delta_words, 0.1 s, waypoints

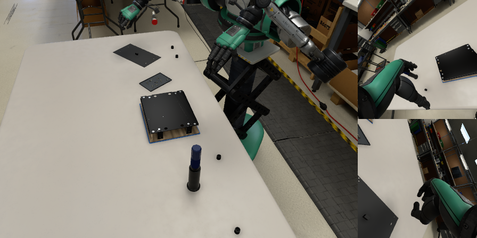R -296 645 1418, -45 89 6, -47 -19 -86, 6, tips 18 32 106, 18 63 108, 6 43 74, -9 40 66, -21 39 60. L 154 480 796, 0 100 0, 85 0 53, 96, tips 15 12 123, 21 -106 124, 4 -106 125, -13 -107 122, -28 -104 102. Base. Camera 819, 0 68 73, 100 -1 0

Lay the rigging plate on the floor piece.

R right 27 down 7 away 21 tipnear 5 cw 5 tipright 15 open 1t500500500i500500500m500500499r500500500l500500500 L right 0
